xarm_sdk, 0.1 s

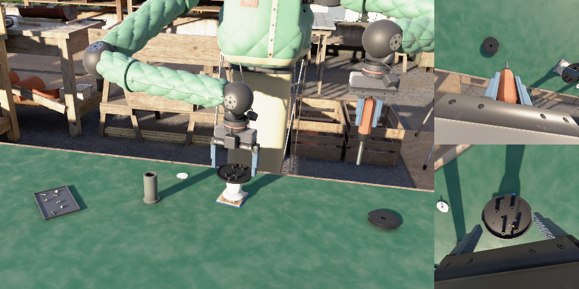R 703 6 105, 0 1 -100, 21 98 1, 110. L 702 340 282, 0 0 -100, 0 -100 0, 29. Base. Camera 1753 144 668, -89 -16 -42, -19 98 3
right.set_servo_cartesian([703.0, 5.9, 105.0, 179.6, -0.1, 167.8])
right.set_gripper_position(850)
left.set_servo_cartesian([701.6, 340.4, 281.5, -179.8, 0.1, 0.3])
left.set_gripper_position(221)
base.move(0.0, 0.0, 0.0)

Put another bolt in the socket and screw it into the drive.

right.set_servo_cartesian([709.4, -11.0, 125.1, 179.7, -0.3, 167.8])
right.set_gripper_position(541)
left.set_servo_cartesian([701.3, 340.2, 282.5, -179.8, 0.1, 0.3])
left.set_gripper_position(0)
